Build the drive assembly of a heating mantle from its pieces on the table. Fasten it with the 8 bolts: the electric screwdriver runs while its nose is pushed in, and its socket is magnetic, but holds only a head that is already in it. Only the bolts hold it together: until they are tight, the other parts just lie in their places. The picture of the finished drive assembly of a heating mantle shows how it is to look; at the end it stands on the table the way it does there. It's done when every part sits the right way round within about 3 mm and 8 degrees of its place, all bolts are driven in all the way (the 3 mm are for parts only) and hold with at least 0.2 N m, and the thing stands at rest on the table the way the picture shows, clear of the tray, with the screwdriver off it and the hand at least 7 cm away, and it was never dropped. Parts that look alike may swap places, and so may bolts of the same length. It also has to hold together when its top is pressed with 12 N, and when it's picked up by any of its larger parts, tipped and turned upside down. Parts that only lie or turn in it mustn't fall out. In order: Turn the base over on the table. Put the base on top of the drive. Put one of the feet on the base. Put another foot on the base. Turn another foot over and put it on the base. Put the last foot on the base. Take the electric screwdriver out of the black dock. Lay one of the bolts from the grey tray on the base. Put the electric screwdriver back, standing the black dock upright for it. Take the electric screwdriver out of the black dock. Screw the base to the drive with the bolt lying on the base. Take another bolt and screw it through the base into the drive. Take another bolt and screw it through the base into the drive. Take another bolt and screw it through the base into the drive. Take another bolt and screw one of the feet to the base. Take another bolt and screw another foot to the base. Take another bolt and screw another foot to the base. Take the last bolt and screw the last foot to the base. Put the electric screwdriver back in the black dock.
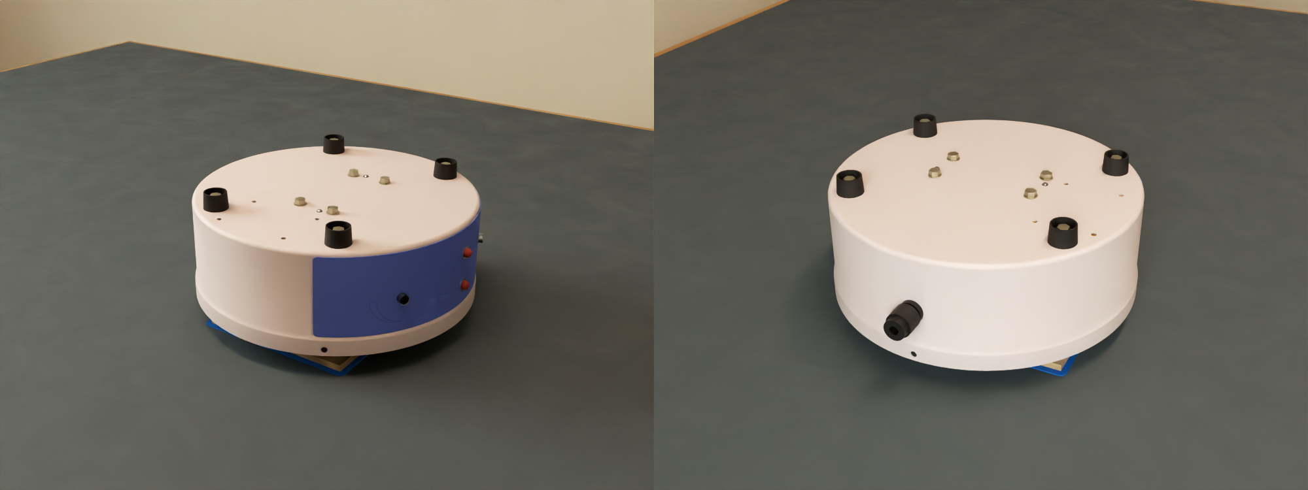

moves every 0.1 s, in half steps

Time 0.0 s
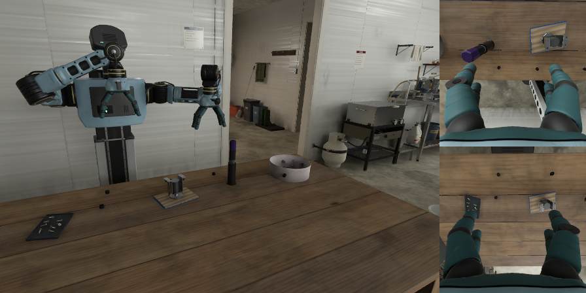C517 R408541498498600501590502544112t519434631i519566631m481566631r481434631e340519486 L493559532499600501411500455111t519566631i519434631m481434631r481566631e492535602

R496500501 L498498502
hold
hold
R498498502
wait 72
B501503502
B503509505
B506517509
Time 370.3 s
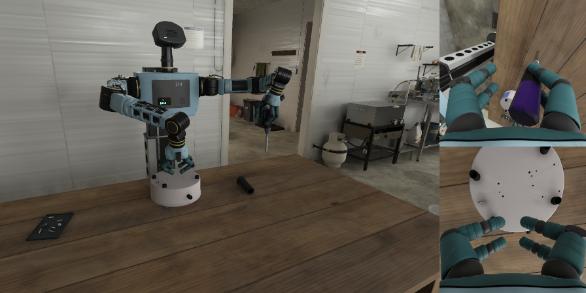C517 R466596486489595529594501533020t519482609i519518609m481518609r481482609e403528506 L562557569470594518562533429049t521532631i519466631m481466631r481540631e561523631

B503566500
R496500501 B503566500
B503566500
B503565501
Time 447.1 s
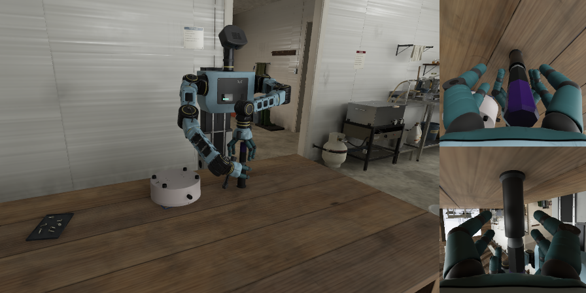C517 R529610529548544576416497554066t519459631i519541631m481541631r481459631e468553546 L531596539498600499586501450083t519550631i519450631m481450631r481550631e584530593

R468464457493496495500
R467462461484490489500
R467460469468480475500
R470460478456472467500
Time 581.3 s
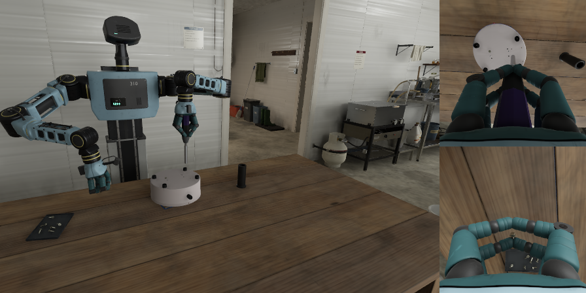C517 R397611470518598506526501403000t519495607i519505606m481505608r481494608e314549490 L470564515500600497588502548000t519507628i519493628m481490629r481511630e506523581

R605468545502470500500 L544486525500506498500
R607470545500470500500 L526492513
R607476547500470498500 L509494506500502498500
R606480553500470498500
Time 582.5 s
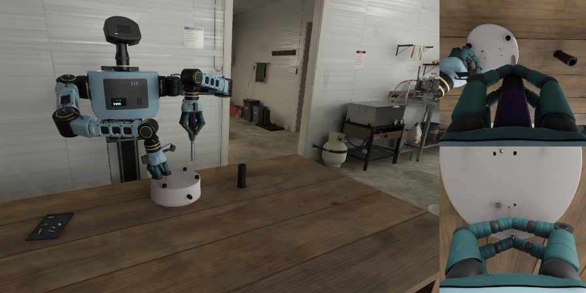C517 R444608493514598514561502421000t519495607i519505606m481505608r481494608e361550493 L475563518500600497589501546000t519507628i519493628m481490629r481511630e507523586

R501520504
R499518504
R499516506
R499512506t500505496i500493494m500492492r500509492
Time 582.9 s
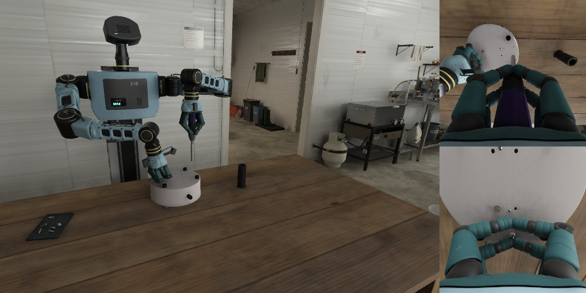C517 R444611493515598514561502421000t519495607i519505606m481505608r481494608e361551494 L475563517500600497589501546000t519507628i519493628m481490629r481511630e507523586

Rt500499499i500499499m500499497r500502497
Rt500493501i500507502m500506500r500494500
Rt500492502i500509503m500509502r500491502 L498498502
hold
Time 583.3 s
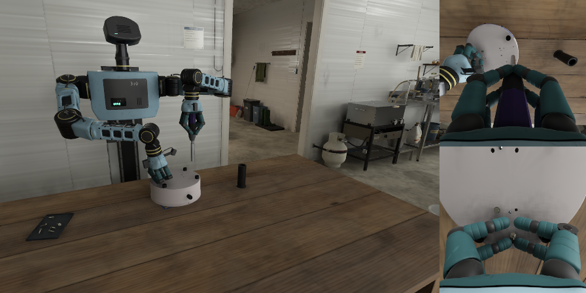C517 R444612493515598514561502420007t519488609i519511608m481511608r481489608e361551494 L475563518500600497589501546000t519507628i519493628m481490629r481511630e507523586

hold
hold
R498500502m500502501r500498501
R491498496m500502501r500498501
R480496488
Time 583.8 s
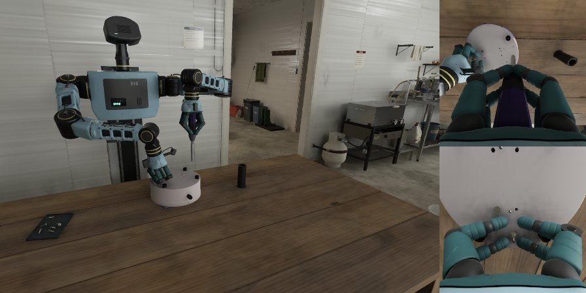C517 R444611493515598514561502420012t519486609i519514609m481514609r481486609e361551494 L475563518500600497589501546000t519507628i519493628m481490629r481511630e507523586

R469496480r500498501
R462498476r500499500
R465502479m500499500r500501500
R472506484
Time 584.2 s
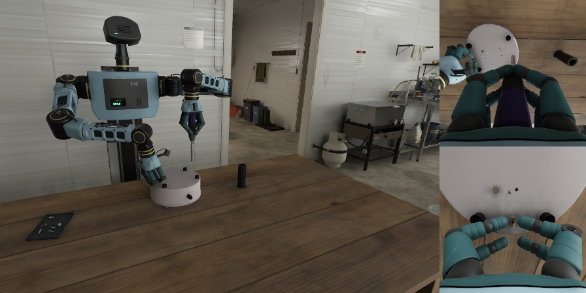C517 R438612489515598514561502420012t519486609i519514609m481514609r481485609e356551492 L475563518500600497589501546000t519507628i519493628m481490629r481511630e507523586

R483508491
hold
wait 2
R496498501
hold
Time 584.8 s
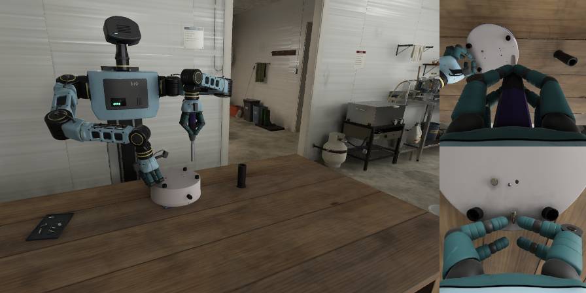C517 R437613488515598514561502420012t519486609i519514609m481514609r481486609e354552492 L475563518500600497589501546000t519507628i519493628m481490629r481511630e507523586

hold
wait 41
R498500502500504498500t500501500i500499500m500499500r500501500
R500500502498508498500
R500504502498508498500
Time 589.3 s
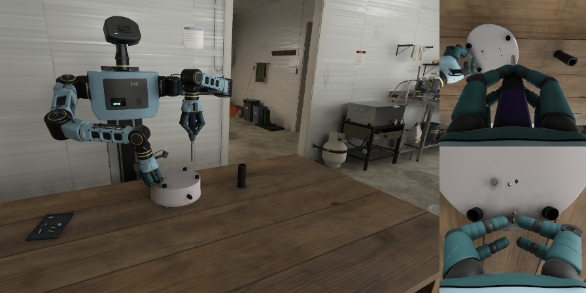C517 R437613488516598513559502419011t519487609i519513609m481513609r481487609e354552491 L475563518500600497589501546000t519507628i519493628m481490629r481511630e507523586

R500506502
R500506502500502500500
R498504502
hold
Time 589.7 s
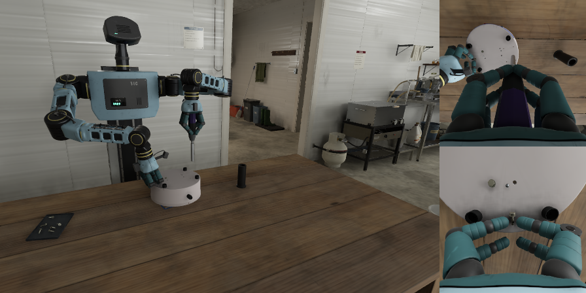C517 R437613488516598513557501418009t519487609i519513609m481513609r481487609e354552492 L474563518500600497589501546000t519507628i519493628m481490629r481511630e507523586

R498502502t500503501i500497501m500497500r500504500
R498500502t500504501i500496501m500495500r500505500
Rt500504501i500496501r500505500
Rt500505500i500495500m500495500r500505500
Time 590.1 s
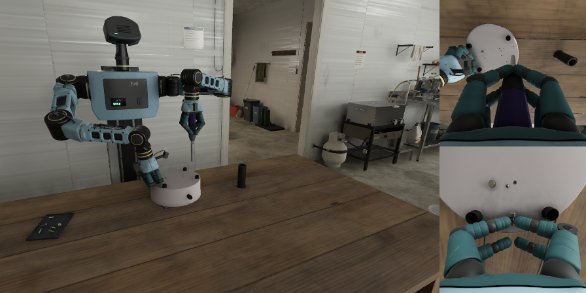C517 R437613488516598513557501418002t519491609i519509609m481509609r481491609e354552492 L475563518500600497589501546000t519507628i519493628m481490629r481511630e507523586

Rt500505500i500495500m500495500r500505500
Rt500501499i500498499m500498499r500502499
Rt500501499i500497498m500496497r500504497
Rt500501498i500497497
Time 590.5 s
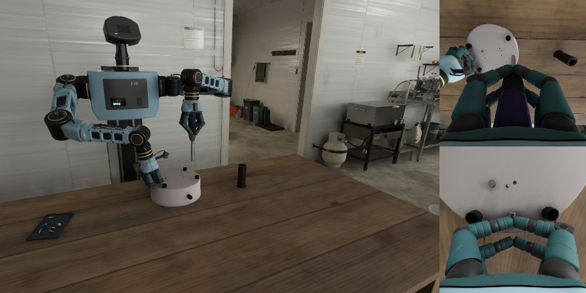C517 R437613488516598513557501418000t519494609i519507609m481507609r481494610e354552492 L475563518500600497589501546000t519507628i519493628m481490629r481511630e507523586

Rt500503499i500496498m500496497r500505497
Ri500497499
Rt500502500e503482494
hold
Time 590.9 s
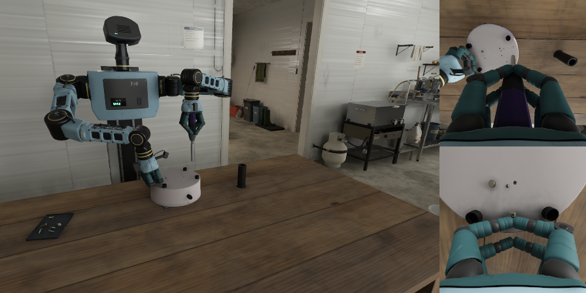C517 R437613488516598513557501418000t519495608i519506608m481506609r481495609e354551491 L475563518500600497589501546000t519507628i519493628m481490629r481511630e507523586

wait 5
R498500502
hold
hold
hold
hold
R498498502
R498492500
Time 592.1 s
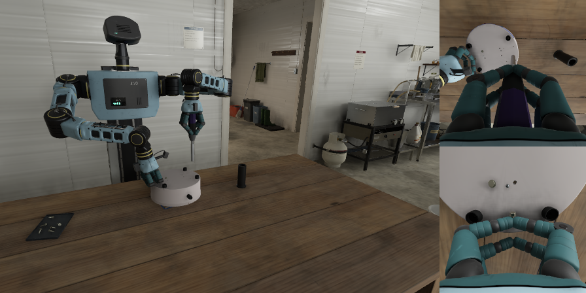C517 R437613488516598513557501418000t519495608i519506608m481506609r481495609e354550491 L475563518500600497589501546000t519507628i519493628m481490629r481511630e507522586

R498486500
R498482502t500502498i500496497m500495497r500505497
R497482504t500503498i500495497m500494497
Ri500495496m500494496r500506496
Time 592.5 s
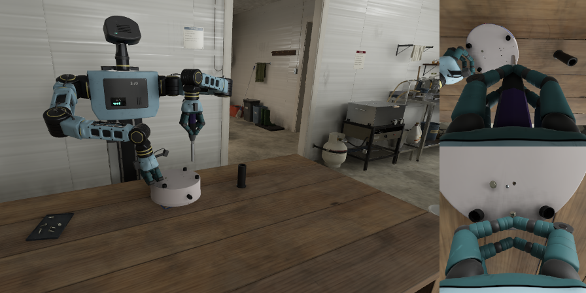C517 R437611488516598513557501418000t519495609i519506609m481506609r481495609e354549490 L475563518500600497589501546000t519507628i519493628m481490629r481511630e507522586

Rt500504497i500494496m500493495r500507495
Ri500493495m500493495
Rm500492494r500508494
Rt500505496i500492494
R498498502500500498500m500491493r500509493 L496496501498500502500
R499490504508500489500t500506496i500491493 L494494499492500511500
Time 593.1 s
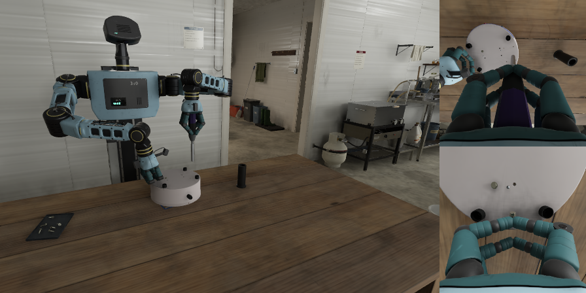C517 R437610488516598513557501418000t519495609i519505609m481506609r481495609e354549490 L475563518500600496589502546000t519507628i519493628m481490629r481511630e507522586

R503482507517498477500t500506495m500490492r500510492 L491492496486500522500
R508478512527498465500i500490492 L485490493478498530500
R513480517533496456500m500489491r500511491 L483490493475498536500
R517482518536498450500t500507494i500489491 L481488494472498539500
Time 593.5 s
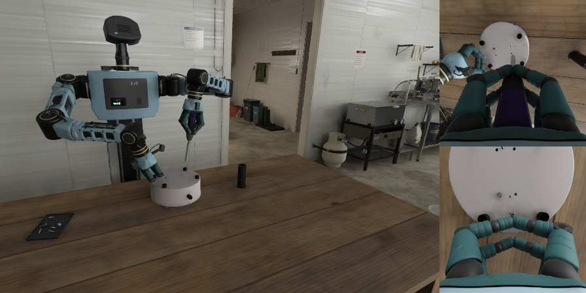C517 R439607490533591526559502419000t519495608i519505609m481506609r481495609e347552490 L472562516484598485587521545000t519507628i519493628m481490629r481511630e508524593

R519482518537498448500m500488490r500512490 L479488494472498541500
R519482518535498448500t500508494i500488490 L479490492472498541500
R517484520534498450500m500487489r500513489 L482492490472498539500
R513486515528498459500t500508493i500487489r500513488 L482500490478498530500
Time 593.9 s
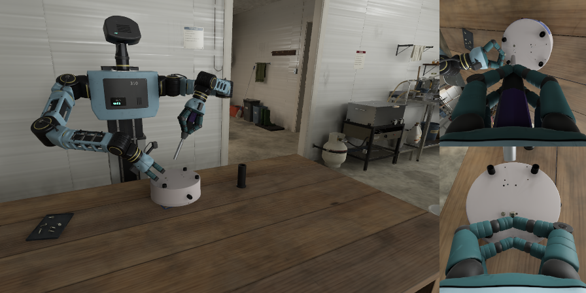C517 R444604494557569544560501420000t519495608i519505609m481505608r481495609e340560493 L469560514462587469578548540000t519507628i519493628m481491629r481511630e509526603

R508490510520500469500i500486488m500486488r500514488 L480506490486498522500
R505494505512500482500t500509492r500514487 L483508493
Ri500486487m500485487 L491504496497500506500
Ri500485486r500515486
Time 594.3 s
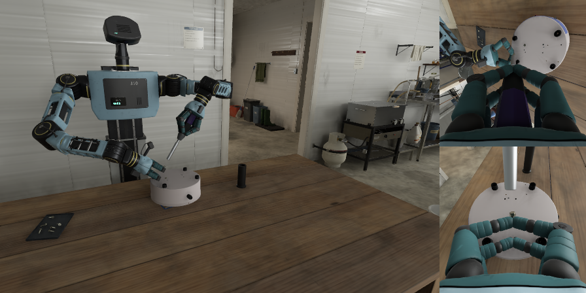C517 R446603495565556551561501421000t519495608i519505609m481505608r481495609e339564496 L466561512454581464572558537000t519507628i519493628m481491629r481511630e509527605

hold
hold
hold
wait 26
L496506499
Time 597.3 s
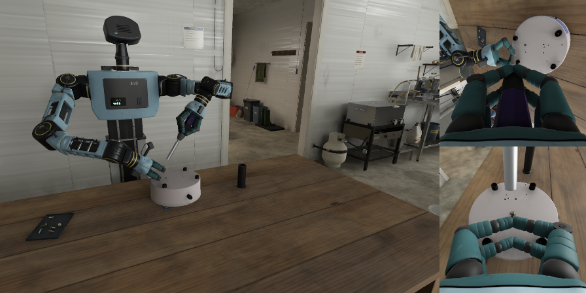C517 R446603496565556551561501421000t519495608i519505609m481505608r481495609e339564496 L466561512453581463572559537000t519507628i519493628m481491629r481511630e509527605

L493514497
L491520496
L491518496
L494512499
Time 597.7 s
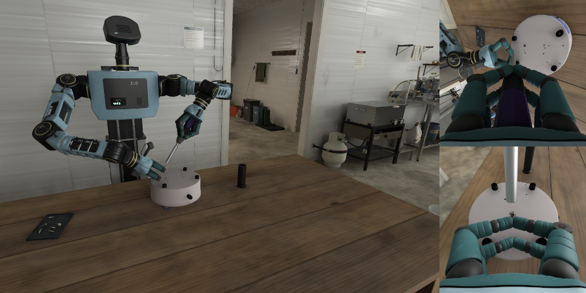C517 R446603495565556551561501421000t519495608i519505609m481505608r481495609e339564496 L465565511453581463572559537000t519507628i519493628m481491629r481511630e509528605

hold
hold
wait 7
L496500501
L492504498
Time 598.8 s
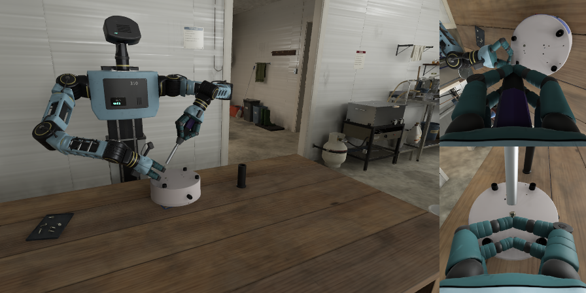C517 R446603496565556551561501421000t519495608i519505609m481505608r481495609e339564496 L465566511453581463572559537000t519507628i519493628m481491629r481511630e509528605

L491508496
L489510494
L493510497497508495500r500476487
L494506499489520492500
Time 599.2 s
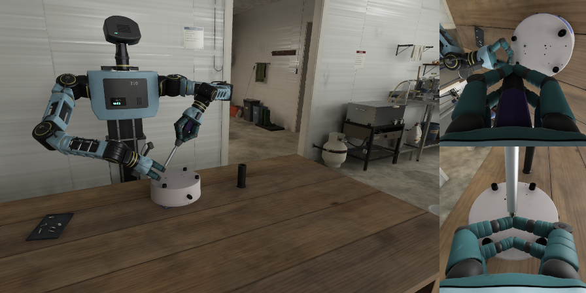C517 R446603495565556551561501421000t519495608i519505609m481505608r481495609e339564496 L464568510453581464573558536000t519507628i519493628m481491629r481511630e509529603

L496502501482530486500
R498496502 L493500503479536484500
L493498503477538483500
L494496501477538483500
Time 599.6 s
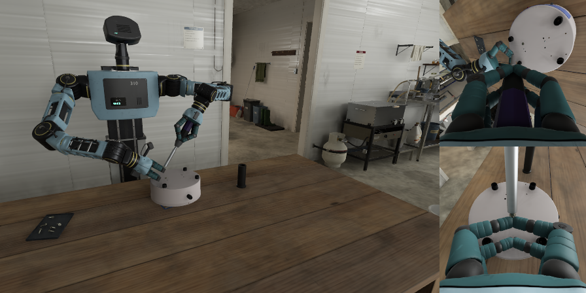C517 R446603495565556551561501421000t519495608i519505609m481505608r481495609e339564496 L464568510453580463583554513000t519507628i519493628m481491629r481511630e509530603

L496496499477538483500
L498498500479538484500
L498500502479538484500
L497500504479538484500
